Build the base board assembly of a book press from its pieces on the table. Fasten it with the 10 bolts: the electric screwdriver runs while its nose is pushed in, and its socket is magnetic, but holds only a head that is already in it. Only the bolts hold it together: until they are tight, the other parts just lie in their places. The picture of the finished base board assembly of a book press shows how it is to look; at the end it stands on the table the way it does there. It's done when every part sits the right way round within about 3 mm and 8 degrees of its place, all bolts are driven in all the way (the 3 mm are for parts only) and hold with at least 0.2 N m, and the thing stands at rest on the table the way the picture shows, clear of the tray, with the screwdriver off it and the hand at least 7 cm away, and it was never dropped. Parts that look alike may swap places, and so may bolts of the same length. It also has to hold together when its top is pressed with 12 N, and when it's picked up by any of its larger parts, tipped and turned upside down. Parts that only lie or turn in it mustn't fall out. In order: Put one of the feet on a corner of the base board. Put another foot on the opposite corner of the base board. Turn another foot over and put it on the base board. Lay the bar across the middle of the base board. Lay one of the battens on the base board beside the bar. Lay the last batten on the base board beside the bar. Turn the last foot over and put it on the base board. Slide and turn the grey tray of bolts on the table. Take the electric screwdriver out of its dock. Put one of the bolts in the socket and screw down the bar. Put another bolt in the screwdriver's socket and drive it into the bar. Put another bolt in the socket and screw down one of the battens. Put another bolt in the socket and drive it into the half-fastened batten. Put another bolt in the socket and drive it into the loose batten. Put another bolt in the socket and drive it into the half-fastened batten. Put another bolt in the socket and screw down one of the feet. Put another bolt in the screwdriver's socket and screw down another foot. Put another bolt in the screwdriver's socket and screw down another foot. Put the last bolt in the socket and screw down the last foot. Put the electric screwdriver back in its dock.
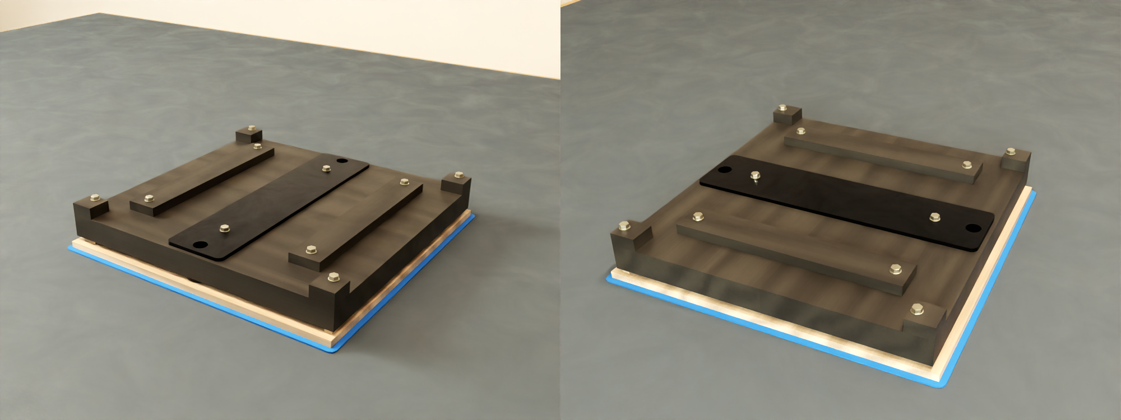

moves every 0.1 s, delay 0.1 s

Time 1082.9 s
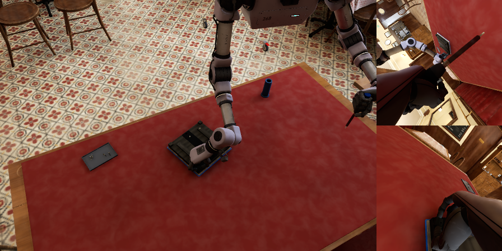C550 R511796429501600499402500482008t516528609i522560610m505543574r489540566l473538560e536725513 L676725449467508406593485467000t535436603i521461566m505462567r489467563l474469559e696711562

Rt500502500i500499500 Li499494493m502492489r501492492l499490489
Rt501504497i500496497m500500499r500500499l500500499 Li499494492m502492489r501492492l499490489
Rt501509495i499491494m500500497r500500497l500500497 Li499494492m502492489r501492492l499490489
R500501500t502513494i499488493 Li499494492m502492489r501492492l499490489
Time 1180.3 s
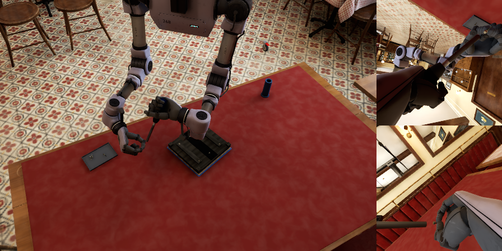C550 R453755429594525476476499403000t515540607i521550609m505544571r489541563l473539556e440734541 L456711445413454480541458419000t535436603i521461566m505462567r489467562l474469559e532733509

Li499494493m502492489r501492492l500490489
R500500500 Li499494493m502492489r501492493l500490489
Li499494493m502492489r501491493l500490489
Li499494493m502492489r501491493l500490489
Li499494493m502492489r501492493l500490489
Li499494493m502492489r501492492l500490489
Li499494493m502492489r501492492l500490489
Li499494493m502492489r501492493l500490489
Li499494493m502492489r501491493l500490489
Li499494493m502492489r501491493l500490489
Li499494493m502492489r501492493l500490489
Li499494493m502492489r501492492l500490489
Li499494493m502492489r501492492l500490489
Li499494493m502492489r501492493l500490489
Li499494493m502492489r501491493l500490489
Li499494493m502492489r501491493l500490489
Li499494493m502492489r501492493l500490489
Li499494493m502492489r501492492l500490489
Li499494493m502492489r501492492l500490489
Li499494493m502492489r501492493l500490489
Li499494493m502492489r501491493l500490489
Li499494493m502492489r501491493l500490489
Rt501503498 Li499494493m502492489r501492493l500490489
Li499494493m502492489r502492492l500490489
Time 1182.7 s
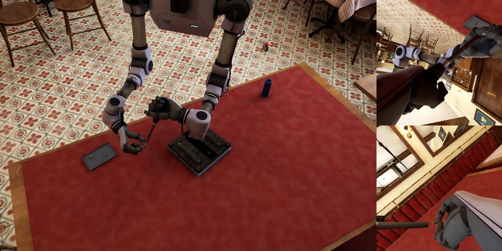C550 R453754429594525476476499403000t515540607i521550609m505544571r489541563l473539556e441734541 L456711445413454480541458419000t535436603i521461566m505462567r489467562l474469559e532733509

Li499494493m502492489r502492492l500490489
Ri500498499 Li499494493m502492489r502492492l500490489
Li499494493m502492489r501491493l500490489
Li499494493m502492489r501491493l500490489
Li499494493m502492489r501491493l500490489
Li499494493m502492489r501492493l500490489
Li499494493m502492489r502492492l500490489
Li499494493m502492489r502492492l500490489
Li499494493m502492489r502492493l500490489
Li499494493m502492489r501491493l500490489
Rt501503499i500497498 Li499494493m502492489r501491493l500490489
R501499501501500500500 Li499494493m502492489r502492493l500490489
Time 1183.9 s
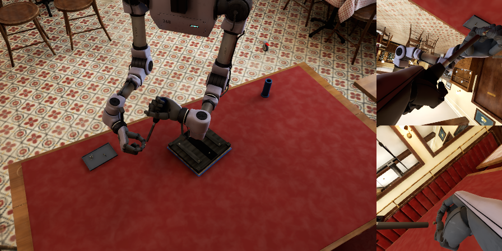C550 R453754429594525476476499403000t515540607i521550609m505544571r489541563l473539556e441734541 L456711445413454480541458419000t535436603i521461566m505462567r489467562l474469559e532733509

R502497503501500501500 Li499494493m502492489r502492492l500490489
R503496504501501502500 Li499494493m502492489r502492492l500490489
R503495504501501502500 Li499494493m502492489r502492493l500490489
R503496503 Li499494493m502492489r502491493l500490489
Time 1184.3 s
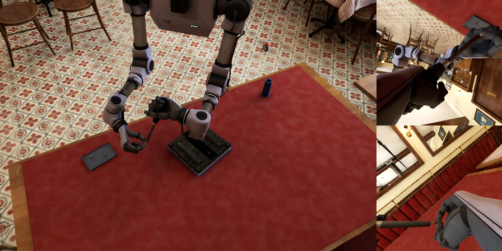C550 R454753430593526476475500403000t515540607i521550609m505544571r489541563l473539556e442735542 L456711445413454480541458419000t535436603i521461566m505462567r489467562l474469559e532733509

R502497502 Li499494493m502492489r501491493l500490489
R500499501 Li499494493m502492489r502492493l500490489
R499499500 Li499494493m502492489r502492492l500490489
Li499494493m502492489r502492492l500490489
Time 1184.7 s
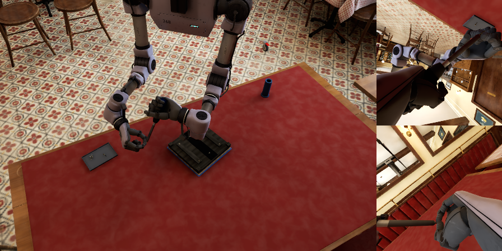C550 R455752431593527476475500403000t515540607i521550609m505544571r489541563l473539556e444735543 L456711445413454480541458419000t535436603i521461566m505462567r489467562l474469559e532733509

R501499499 Li499494493m502492489r502492493l500490489
Li499494493m502492489r502491493l500490489
R501500500 Li499494493m502492489r502491493l500490489
R500500501 Li499494493m502492489r502492493l500490489
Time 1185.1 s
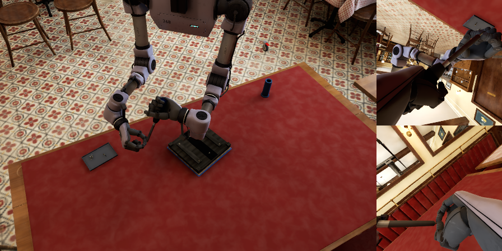C550 R455752431593527476475500403000t515540607i521550609m505544571r489541563l473539556e444735543 L456711445413454480541458419000t535436603i521461566m505462567r489467562l474469559e532733509

Li499494493m502492489r502492492l500490489
Li499494493m502492489r502492492l500490489
R499500500 Li499494493m502493489r502492493l500490489
Li499494493m502492489r502491493l500490489
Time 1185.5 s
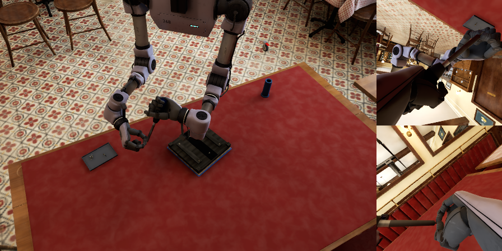C550 R455752432593527476475500403000t515540607i521550609m505544571r489541563l473539556e444735543 L456711445413454480541458419000t535436603i521461566m505462567r489467562l474469559e532733509

R500499500 L499499500i499494493m502492489r502491493l500490489
Li499494493m502492489r502492493l500490489
R501499500 Li499494493m502492489r502492492l500490489
Li499494493m502492489r502492492l500490489
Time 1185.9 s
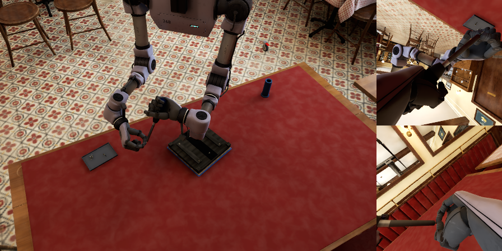C550 R455752432593527476475500403000t515540607i521550609m505544571r489541563l473539556e444735543 L456711445413454480541458419000t535436603i521461566m505462567r489467562l474469559e532733509

Li499494493m502492489r502492493l500490489
Li499494493m502492489r502491493l500490489
Li499494493m502492489r502491493l500490489
Li499494493m502492489r502492493l500490489
Li499494493m502492489r502492492l500490489
Li499494493m502492489r502492492l500490489
Li499494493m502492489r502492493l500490489
Li499494493m502492489r502491493l500490489
Li499494493m502492489r502491493l500490489
Li499494493m502492489r502492493l500490489
Li499494493m502492489r502492493l500490489
Li499494493m502492489r502492492l500490489
Li499494493m502492489r502492492l500490489
Li499494493m502492489r502492493l500490489
Li499494493m502492489r502491493l500490489
Li499494493m502492489r502491493l500490489
Li499494493m502492489r502492493l500490489
Li499494493m502492489r502492493l500490489
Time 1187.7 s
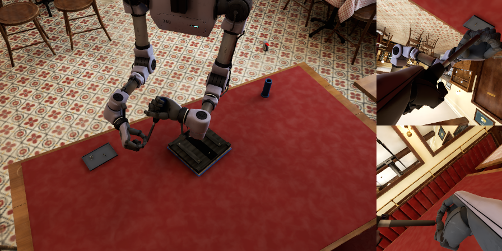C550 R455751432593527476475500403000t515541607i521550609m505544571r489541563l473539556e444735543 L456711445413455480541458419000t535436603i521461566m505462567r489467562l474469559e532733509

Li499494493m502492489r502492492l500490489
Li499494493m502492489r502492492l500490489
Li499494493m502492489r502492493l500490489
Li499494493m502492489r502491493l500490489
Li499494493m502492489r502491493l500490489
Li499494493m502492489r502492493l500490489
Li499494493m502492489r502492493l500490489
Li499494493m502492489r502492492l500490489
Li499494493m502492489r502492492l500490489
Li499494493m502492489r502492493l500490489
Li499494493m502492489r502491493l500490489
Li499494493m502492489r502491493l500490489
Li499494493m502492489r502492493l500490489
Li499494493m502492489r502492493l500490489
Li499494493m502492489r502492492l500490489
Li499494493m502492489r502492492l500490489
Li499494493m502492489r502492493l500490489
Li499494493m502492489r502491493l500490489
Li499494493m502492489r502491493l500490489
Li499494493m502492489r502492493l500490489
Li499494493m502492489r502492493l500490489
Li499494493m502492489r502492492l500490489
Li499494493m502492489r502492492l500490489
Li499494493m502492489r502492493l500490489
Li499494493m502492489r502491493l500490489
Li499494493m502492489r502491493l500490489
Li499494493m502492489r502492493l500490489
Li499494493m502492489r502492493l500490489
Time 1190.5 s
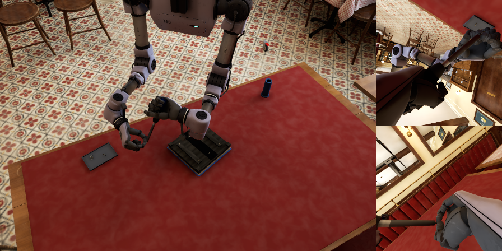C550 R455751432593527476475500403000t515541607i521550609m505544571r489541563l473539556e444735543 L456711445413455480541458419000t535436603i521461566m505462567r489467562l474469559e532733509

Li499494493m502492489r502492492l500490489
Li499494493m502492489r502492492l500490489
Li499494493m502492489r502492493l500490489
Li499494493m502492489r502491493l500490489
Li499494493m502492489r502491493l500490489
Li499494493m502492489r502492493l500490489
Li499494493m502492489r502492493l500490489
Li499494493m502492489r502492492l500490489
Li499494493m502492489r502492492l500490489
Li499494493m502492489r502492493l500490489
Li499494493m502492489r502491493l500490489
R500500500t501501500i500498499 Li499494493m502492489r502491493l500490489
Rt501500500i500499500 Li499494493m502492489r502492493l500490489
Rt500499500i500501500 Li499494493m502492489r502492493l500490489
Li499494493m502492489r502492492l500490489
Rt500499500i500502500 Li499494493m502492489r502492492l500490489
Rt500498500i500502500 Li499494493m502492489r502492493l500490489
Rt500495500i501505500 Li499494493m502492489r502491493l500490489
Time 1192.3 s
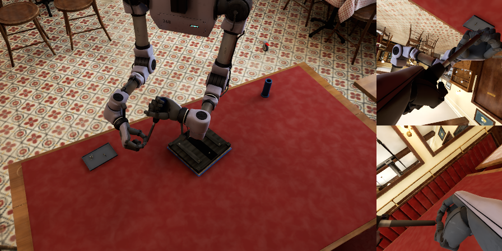C550 R455751432593527476475500403000t515539608i521552609m505544571r489541563l473539556e444735544 L456711445413455480541458419000t535436603i521461566m505462567r489467562l474469559e532733509

Rt501493500i501508500m500500502r500499502l500499501 Li499494493m502492489r502491493l500490489
Rm500500503l500499502 Li499494493m502492489r502492493l500490489
Rr500499502l500499502 Li499494493m502492489r502492493l500490489
Rt500500501r500500502l500500502 Li499494493m502492489r502492492l500490489
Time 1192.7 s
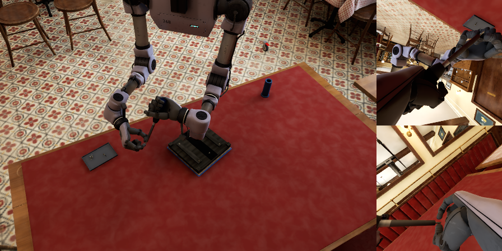C550 R455751432593527476475500403004t515533608i522559609m505544572r489540564l473538558e444735544 L456711445413454480541458419000t535436603i521461566m505462567r489467562l474469559e532733509

Rt500500501m500500501 Li499494493m502492489r502492492l500490489
R497500500 L502500499i499494493m502492489r502492493l500490489
R491500501 L506501498i499494493m502492489r502491493l500490489
R485501501500499502500 L510504497500500499500i499494493m502492489r502491493l500490489
R481503502498496504500 L513507495502499498500i499494493m502492489r502492493l500490489
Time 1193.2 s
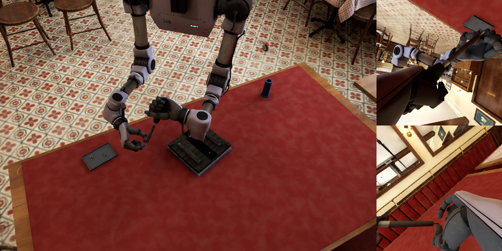C550 R454751432593527476475500403005t516532609i522560610m505544574r489540566l473538559e443735544 L457711445413454480541458419000t535436603i521461566m505462567r489467562l474469559e533733509

R478507503495490509500 L516510491505497496500i499494493m502492489r502492493l500490489
R473512505492484515500 L521514487508496495500i499494493m502492489r502492492l500490489
R467516505489480520500 L526518484510495494500i499494493m502492489r502492492l500490489
R464518506487477523500 L529522481512494492500i499494493m502492489r502492493l500490489
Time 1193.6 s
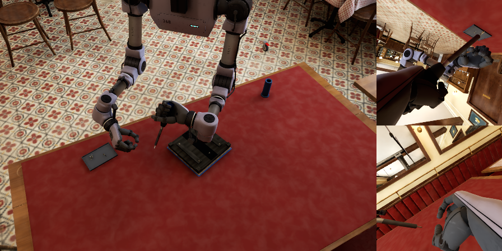C550 R445754433592536484486493401005t516532609i522560610m505544574r489540566l473538559e430734540 L463715442412459476541461418000t535436603i521461566m505462567r489467562l474469559e541734507

R463519507487475525500 L531524480513493492500i499494493m502492489r502491493l500490489
R463520507487474526500 L533524478513493492500i499494493m502492489r502491493l500490489
R465521507487474526500 L532523479513493492500i499494493m502492489r502492493l500490489
R465521508486474526500 L532523478513493491500i499494493m502492489r502492493l500490489
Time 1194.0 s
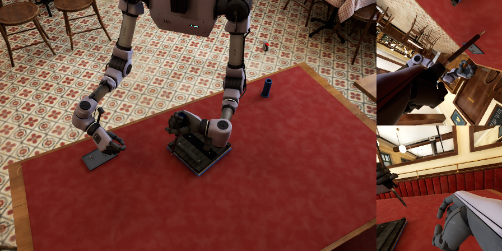C550 R427765438573569506531475408005t516532609i522560610m505544574r489540566l473538559e415727529 L478726432411476460545473415000t535436603i521461566m505462567r489467562l474469559e553734505

R466520509486474525500 L531523479512494491500i499494493m502492489r502492492l500490489
R465521509487474526500 L531523480512494492500i499494493m502492489r502492492l500490489
R466522509487474526500 L525520483511494493500i499494493m502492489r502492493l500490489
R466522510487474526500 L518518487508496494500i499493493m502492489r502491493l500490489
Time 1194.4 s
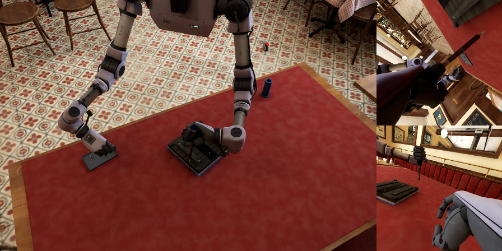C550 R413774441543590511567477430005t516532609i522560610m505544574r489540566l473538559e411721519 L490736423413493451550482415000t535436603i521461566m505462567r489467562l474469559e564731501

R470524509488478523500 L511518493505497496500i499493493m502492489r502491493l500490489
R477528507491483518500 L506519497i499494493m502492489r502492493l500490489
R487527505495490511500 L502518500i499494493m502492489r502492492l500490489
R495522501 L500515500i499494493m502492489r502492492l500490489
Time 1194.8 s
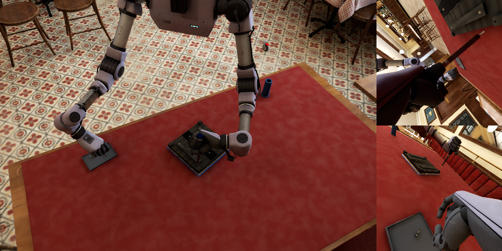C550 R396786445504600501593497463005t516532609i522560610m505544574r489540566l473538559e411719516 L498746419416504446553487416000t535436603i521461566m505462567r489467562l474469559e566730499

R499513499 L500510500i499494493m502492489r502492493l500490489
Li499494493m502492489r502491493l500490489
Li499494493m502492489r502491493l500490489
Li499494493m502492489r502492493l500490489
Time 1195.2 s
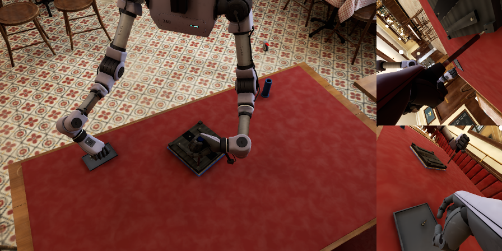C550 R395792446500600500594500466005t516532609i522560610m505544574r489540566l473538559e411718514 L498751419416504445554487417000t535436603i521461566m505462567r489467562l474469559e565730499

Li499494493m502492489r502492492l500490489
Li499494493m502492489r502492492l500490489
Li499494493m502492489r502492493l500490489
Li499494493m502492489r502491493l500490489
Li499494493m502492489r502491493l500490489
Li499494493m502492489r502492493l500490489
Li499494493m502492489r502492492l500490489
Li499494493m502492489r502492492l500490489
Li499494493m502492489r502492493l500490489
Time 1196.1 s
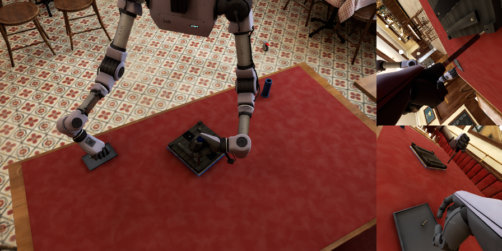C550 R395792446500600500594500466005t516532609i522560610m505544574r489540566l473538559e411718514 L498751419416505445554487417000t535436603i521461566m505462567r489467562l474469559e565730499

Li499494492m502492489r502491493l500490489
Li499494492m502492489r502491493l500490489
Li499494493m502492489r502492493l500490489
Li499494493m502492489r502492492l500490489
Li499494493m502492489r502492492l500490489
Li499494493m502492489r502492493l500490489
Li499494493m502492489r502491493l500490489
Li499494493m502492489r502491493l500490489
Li499494493m502492489r502492493l500490489
Li499494493m502492489r502492493l500490489
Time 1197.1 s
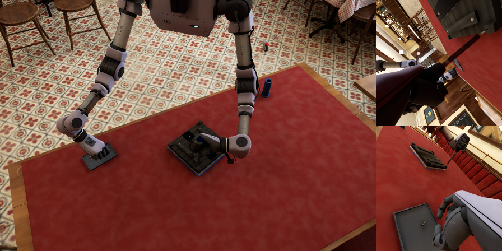C550 R395792446500600500594500466005t516532609i522560610m505544574r489540566l473538559e411718514 L498751419416505445554487417000t535436603i521461566m505462567r489467562l474469559e565730499

Li499494493m502492489r502492492l500490489
Li499494493m502492489r502492492l500490489
Li499494493m502492490r502492493l500490489
Li499494493m502492490r502491493l500490489
Li499494493m502492490r502491493l500490489
Li499494493m502492489r502492493l500490489
